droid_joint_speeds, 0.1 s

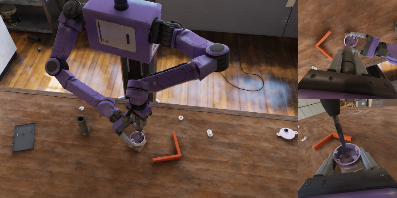R joints 51 9 92 85 -154 -18 -143, 464 234 803, 34 87 -35, 93 -36 0, 68. L joints 119 60 65 112 -44 -104 -120, 467 254 960, -1 0 -100, -35 -94 0, 31. Torso joints 700. Base. Camera 1048 521 1923, -58 -22 -79, -36 93 0

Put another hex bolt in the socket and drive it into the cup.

[0.01, -0.01, -0.01, -0.02, 0.01, 0.01, 0.00, 0.35, -0.06, 0.00, -0.02, -0.01, -0.08, 0.08, -0.05, 0.99, 0.000, 0.000, 0.000, 0.00]
